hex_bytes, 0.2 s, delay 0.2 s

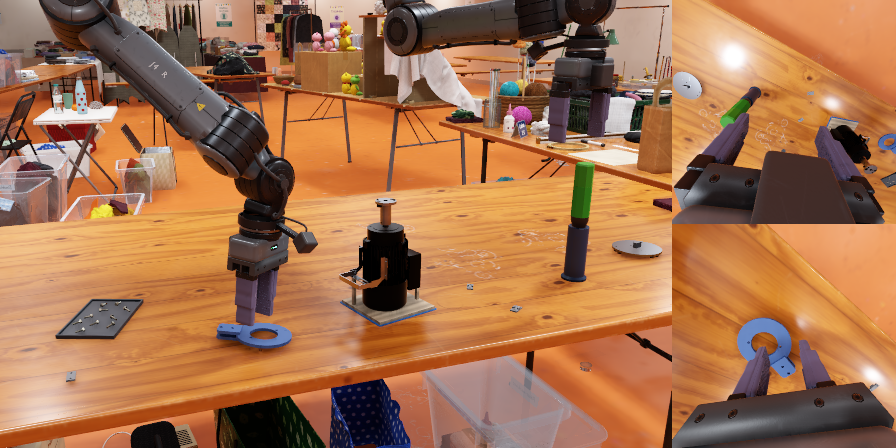R -128 415 919, -10 99 -5, -44 -9 -89, 42. L 407 171 1101, 0 100 0, -83 0 -56, 94. Base. Camera 1236, 0 29 96, 100 1 0

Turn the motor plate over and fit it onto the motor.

7FB80180F8008008008D9800800800800800800000800800800
